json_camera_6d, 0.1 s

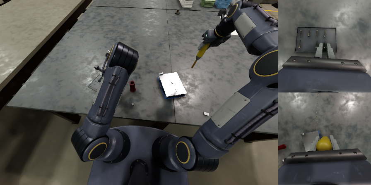R 382 -268 610, -3 15 99, 100 -5 4, 34. L -297 -98 839, -52 13 84, 53 -73 44, 13. Base. Camera 691, 0 -51 -86
{"right": {"position": [0.382, -0.268, 0.610], "rotation": [-0.057, -0.987, 0.150, 0.998, -0.052, 0.041], "gripper": 0.034}, "left": {"position": [-0.297, -0.098, 0.839], "rotation": [-0.668, -0.677, -0.310, 0.532, -0.725, 0.436], "gripper": 0.013}, "base": [0.000, 0.000, 0.000]}

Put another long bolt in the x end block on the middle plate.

{"right": {"position": [0.382, -0.268, 0.609], "rotation": [-0.057, -0.987, 0.150, 0.998, -0.052, 0.041], "gripper": 0.000}, "left": {"position": [-0.297, -0.097, 0.841], "rotation": [-0.667, -0.677, -0.310, 0.533, -0.725, 0.436], "gripper": 0.013}, "base": [0.000, 0.000, 0.000]}
